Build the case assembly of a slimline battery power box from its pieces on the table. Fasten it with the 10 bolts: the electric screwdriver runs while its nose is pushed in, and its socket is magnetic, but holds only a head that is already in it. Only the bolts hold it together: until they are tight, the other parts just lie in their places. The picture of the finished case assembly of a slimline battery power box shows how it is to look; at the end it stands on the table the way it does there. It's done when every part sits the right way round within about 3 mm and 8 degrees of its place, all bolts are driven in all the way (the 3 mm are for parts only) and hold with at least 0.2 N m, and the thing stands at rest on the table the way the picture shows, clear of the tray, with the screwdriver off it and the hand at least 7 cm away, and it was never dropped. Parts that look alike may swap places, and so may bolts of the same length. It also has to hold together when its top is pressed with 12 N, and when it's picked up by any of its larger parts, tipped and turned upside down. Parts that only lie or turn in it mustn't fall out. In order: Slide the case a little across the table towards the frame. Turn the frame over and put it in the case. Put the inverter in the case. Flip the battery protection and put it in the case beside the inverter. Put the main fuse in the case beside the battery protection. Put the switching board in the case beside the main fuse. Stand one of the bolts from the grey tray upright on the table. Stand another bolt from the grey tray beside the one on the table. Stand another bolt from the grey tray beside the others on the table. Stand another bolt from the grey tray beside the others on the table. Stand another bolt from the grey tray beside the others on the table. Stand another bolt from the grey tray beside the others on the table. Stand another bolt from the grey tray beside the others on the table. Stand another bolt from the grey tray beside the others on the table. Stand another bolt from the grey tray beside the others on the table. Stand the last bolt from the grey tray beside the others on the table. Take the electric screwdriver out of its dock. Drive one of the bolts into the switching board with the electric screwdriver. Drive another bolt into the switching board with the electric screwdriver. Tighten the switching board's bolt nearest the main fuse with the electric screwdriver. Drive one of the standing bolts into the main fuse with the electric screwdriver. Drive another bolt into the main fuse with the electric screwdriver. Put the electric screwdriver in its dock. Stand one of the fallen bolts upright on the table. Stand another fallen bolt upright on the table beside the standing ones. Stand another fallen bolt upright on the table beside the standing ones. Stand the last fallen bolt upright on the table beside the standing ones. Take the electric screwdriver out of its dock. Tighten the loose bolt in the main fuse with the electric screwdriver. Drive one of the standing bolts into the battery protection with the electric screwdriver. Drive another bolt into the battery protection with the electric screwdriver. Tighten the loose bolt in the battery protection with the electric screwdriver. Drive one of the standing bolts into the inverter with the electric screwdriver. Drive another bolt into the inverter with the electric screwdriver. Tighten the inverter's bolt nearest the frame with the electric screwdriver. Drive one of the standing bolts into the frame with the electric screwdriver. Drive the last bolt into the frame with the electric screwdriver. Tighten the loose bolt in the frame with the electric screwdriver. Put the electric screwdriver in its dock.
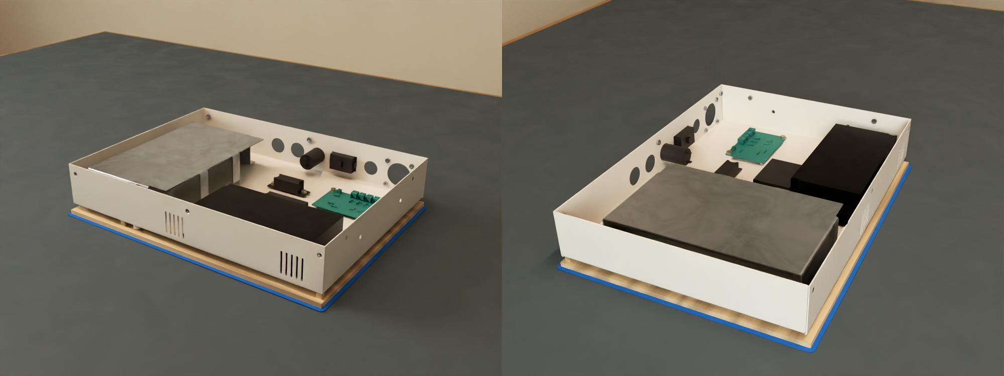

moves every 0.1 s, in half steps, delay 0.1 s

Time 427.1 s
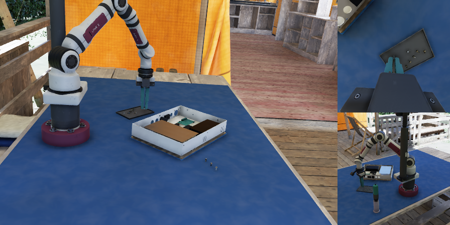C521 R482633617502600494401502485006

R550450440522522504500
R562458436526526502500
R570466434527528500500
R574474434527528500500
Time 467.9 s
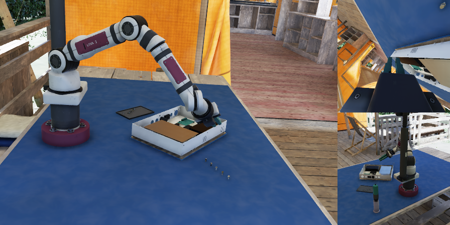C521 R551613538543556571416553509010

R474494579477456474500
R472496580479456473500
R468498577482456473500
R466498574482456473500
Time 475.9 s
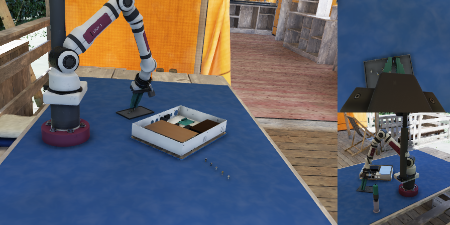C521 R470636623473588539583501555010

R502510499500490500500
R500510500
hold
hold
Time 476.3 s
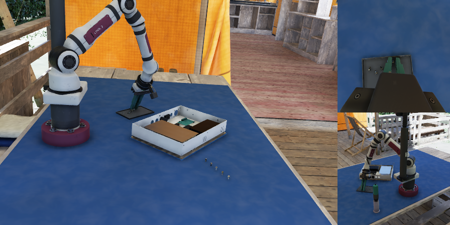C521 R471637623471588538581501559010

hold
R498502501500500500497
hold
hold
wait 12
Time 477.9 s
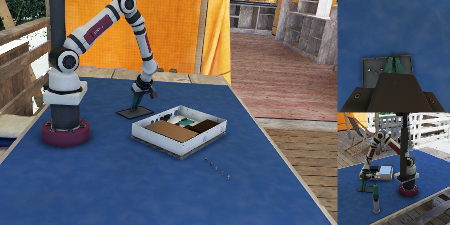C521 R471637623471588538581501559007

hold
R500502500
R504498500
R512494501
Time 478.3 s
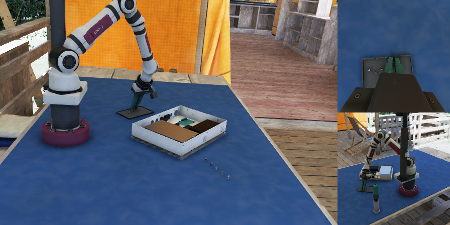C521 R471637623471588538581501559007

R512496501
R507504501
R503506501
R500504500
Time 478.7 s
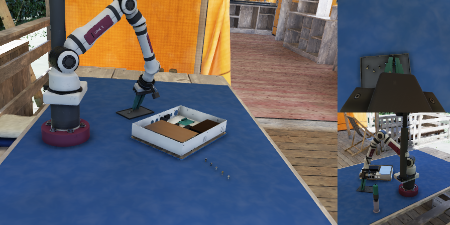C521 R473637623471588538581501559007

hold
hold
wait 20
R500502500500500500505
hold
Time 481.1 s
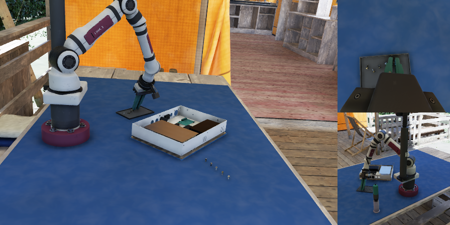C521 R473637624471588538581501559007

hold
hold
hold
R498496501
R499488503
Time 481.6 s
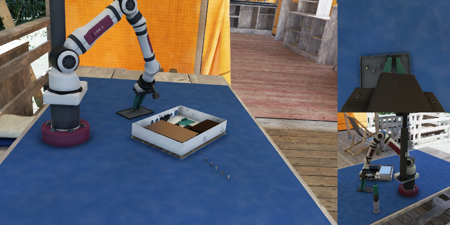C521 R473637623471588538581501559011

R502484499495498496500
R503486496490496489500
R503492496484492486500
R503496494477490483500
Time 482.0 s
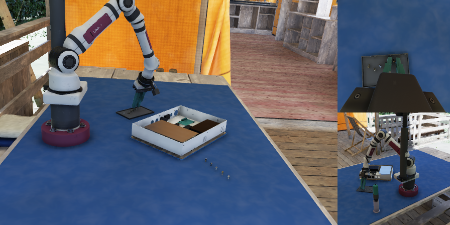C521 R473634623474590534580500560012

R505498493474490480500
R503500494473490478500
R504498495476490481500
R504498495481492485500
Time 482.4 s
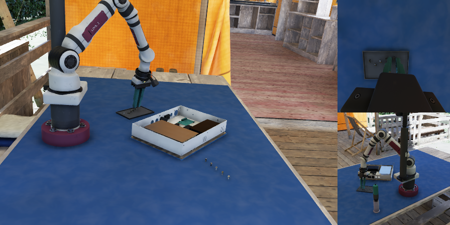C521 R474634622486598515575500566012

R503506496486494491500
R502514499493498495500
R500512500
hold
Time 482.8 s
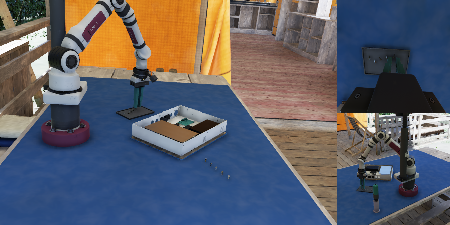C521 R475635621494600504572501569012

hold
hold
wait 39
R500504500500504500500
R498510501500510500500
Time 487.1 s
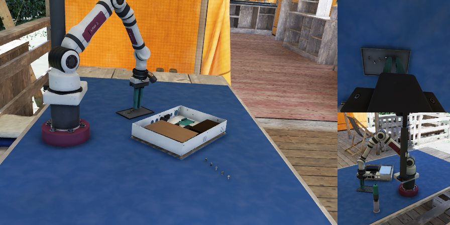C521 R475636621494600504572501569012

R498512501500508500500
R499510503
R501506502
hold
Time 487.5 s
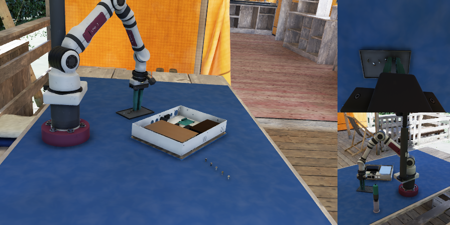C521 R475638621494600505575501566012

R500502500500500500497
hold
hold
R500502500500500500497
R499502498500500500497
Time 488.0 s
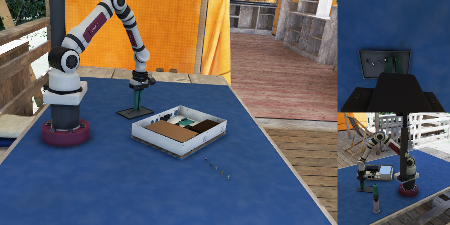C521 R475638622495600505575501566007

hold
hold
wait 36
R500498500
R500490500
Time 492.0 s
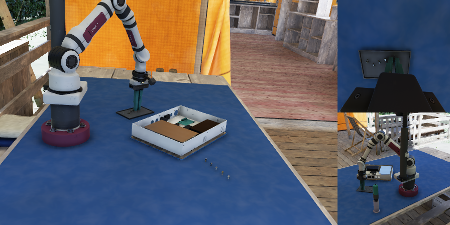C521 R475638621495600505575501566006

R502474499498504501500
R509458495499512503500
R520448490499522507500
R531446486498536513500
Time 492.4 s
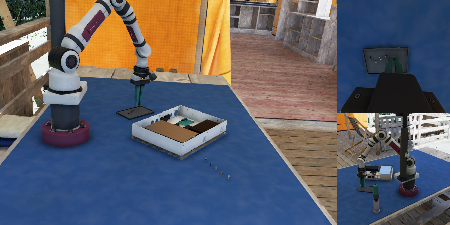C521 R476631620493600505579502561006

R540452481497548515500
R542462476497552515500
R542470473497552515500
R541476474498552517500
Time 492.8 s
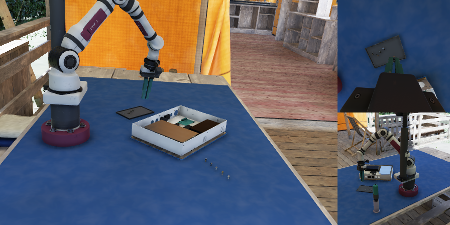C521 R484621616485599507595513529006

R541480474498552517500
R543484471498552517500
R542486469498550517500
R541486470498550517500
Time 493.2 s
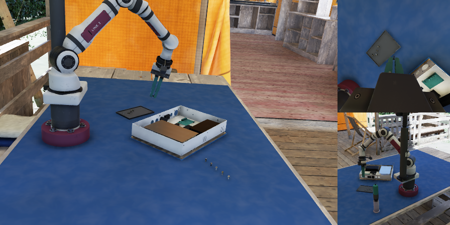C521 R495617608475596515595527485006

R538486469498552517500
R538488469499552516500
R538490469500550518500
R537492467500550518500
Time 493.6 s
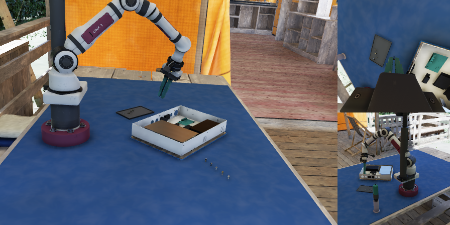C521 R502614602470593524580538454006

R538494464500550518500
R537496463501550520500
R535496459501550520500
R535496459503550519500
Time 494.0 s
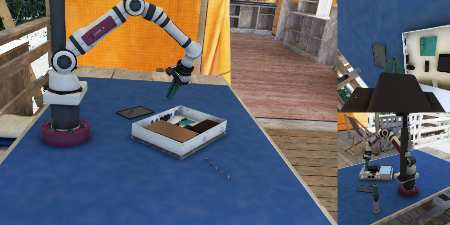C521 R509613594469588536551548428006

R533498460503550519500
R532498458503550519500
R533498456504550521500
R531500457504550521500
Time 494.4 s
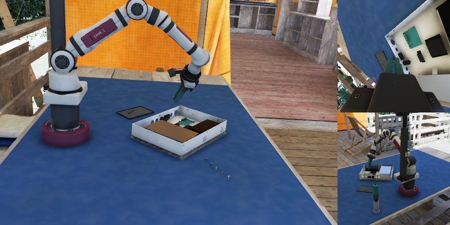C521 R517612583473581552507555417006

R529500456506548520500
R530498453508548520500
R529498451508550520500
R528500449508550520500
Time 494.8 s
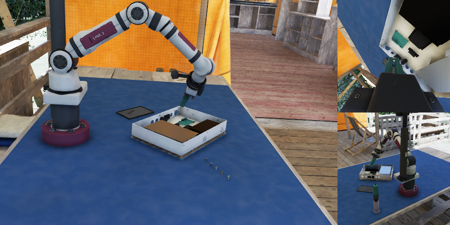C521 R523612575482575563472558423006

R528502449508548520500
R525504449510548520500
R524504447513548520500
R521502446513548520500
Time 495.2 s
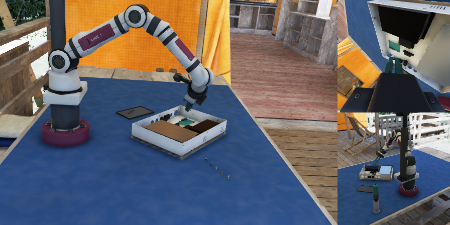C521 R528612564496568573438556445006

R519504445513548520500
R520504442515548519500
R520504442516548518500
R515506442516548518500
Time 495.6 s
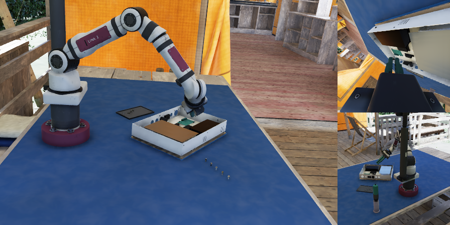C521 R532613552514560579415548478006

R513508443518548518500
R514506441520548517500
R513508439520548517500
R510510436522546516500
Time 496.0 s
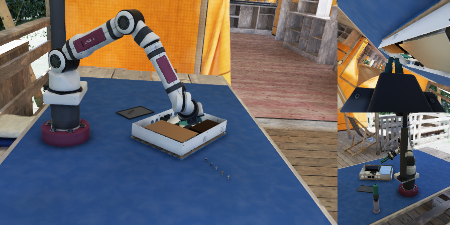C521 R536614540535552578409536517006

R507514435521546514500
R507518435523546513500
R506524434524546512500
R503528433526548511500
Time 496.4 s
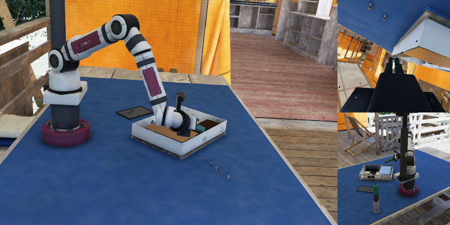C521 R538617526556543570418520553006

R500538435525548509500
R498548436524546508500
R498554445522538507500
R497556463514526506500
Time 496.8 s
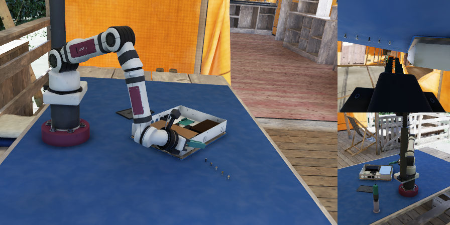C521 R538626511576535555441502581006

R497548481508516503500
R499532494
R501518497
hold
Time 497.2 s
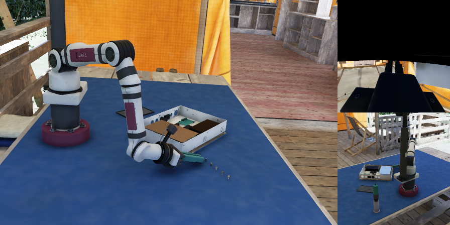C521 R538635508580533550449496586006

hold
R501500502
hold
hold
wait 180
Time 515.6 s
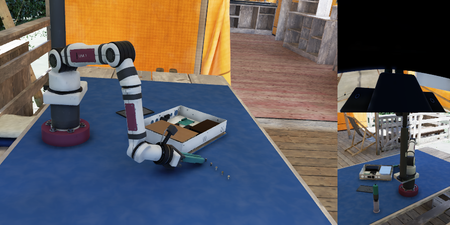C521 R538635508580534549449496586006

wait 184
R500502500
hold
R500502500
hold
hold
hold
hold
hold
hold
hold
hold
hold
hold
hold
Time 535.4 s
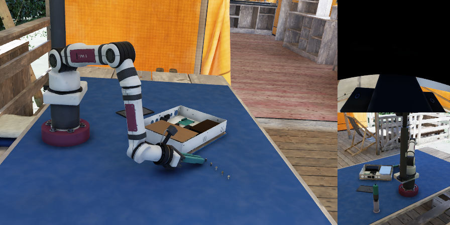C521 R538635508580534549449496586006

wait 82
R500500500500500500505
hold
hold
hold
hold
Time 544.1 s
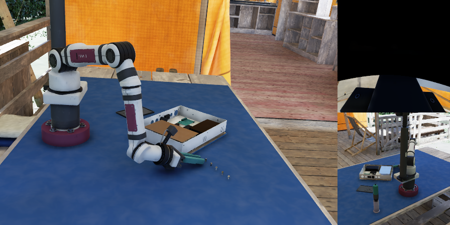C521 R538635508580534549449496586011

R495498498
R490494494
R486492491
R485488492
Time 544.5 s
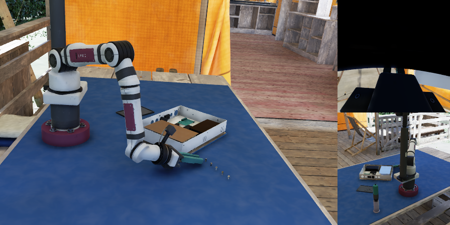C521 R536635507580534549449496586011

R488472502499494503500
R491456518500486504500
R499446546501474511500
R503442571500462518500
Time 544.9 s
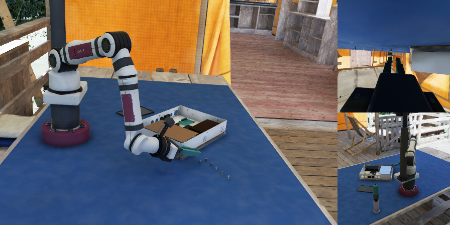C521 R534627509576536555443495582011

R501448585498454522500
R496458592496450522500
R492468597494450523500
R489476600491450523500
